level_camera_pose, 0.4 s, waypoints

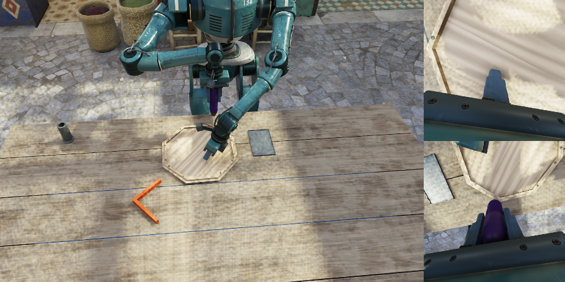R 11 879 1017, 0 100 -5, -100 -1 -9, 33. L -18 1039 845, -37 93 -1, 39 17 91, 0. Base. Camera 1064, 0 75 67, 100 0 0
R503720504500600495400499491033 L496760461463593499539517591000 B500500500

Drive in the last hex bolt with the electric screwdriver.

R502718504500600495400499491000 L496761461463593498539517591000
